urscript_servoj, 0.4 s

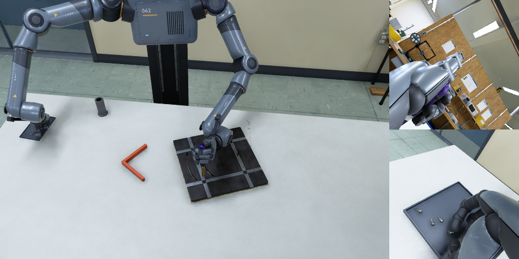R joints 64 83 -112 68 -78 73 -7, 379 -577 18, 14 -18 -97, -99 -10 -12, 2, tips 17 33 108, 25 59 109, 6 44 75, -13 40 67. L joints 28 32 -50 76 47 36 86, 676 68 204, 25 -93 27, -92 -32 -23, 0, tips 69 -94 79, 25 -47 84, 6 -35 71, -13 -36 71. Torso joints 659. Base. Camera 1411 43 1087, -69 5 -73, 7 100 0
servoj([1.1134, 1.4443, -1.9492, 1.1935, -1.3693, 1.2691, -0.1181]) # right
rq_move(250) # right
set_thumb([0.017, 0.033, 0.108]) # right
set_index([0.025, 0.059, 0.109]) # right
set_middle([0.006, 0.044, 0.075]) # right
set_ring([-0.013, 0.040, 0.067]) # right
servoj([0.4947, 0.5648, -0.8659, 1.3191, 0.8264, 0.6367, 1.4959]) # left
rq_move(255) # left
set_thumb([0.069, -0.094, 0.079]) # left
set_index([0.025, -0.047, 0.084]) # left
set_middle([0.006, -0.035, 0.071]) # left
set_ring([-0.013, -0.036, 0.071]) # left
set_torso([0.659])
set_base([0.000, 0.000, 0.0000])

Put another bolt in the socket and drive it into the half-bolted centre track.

set_middle([0.006, 0.044, 0.074]) # right
set_ring([-0.013, 0.040, 0.066]) # right
servoj([0.5013, 0.5552, -0.8818, 1.2879, 0.8202, 0.6579, 1.5031]) # left
set_thumb([0.067, -0.095, 0.079]) # left
set_index([0.025, -0.046, 0.082]) # left
set_middle([0.006, -0.037, 0.068]) # left
set_ring([-0.013, -0.038, 0.068]) # left
set_base([0.000, 0.000, 0.0002])
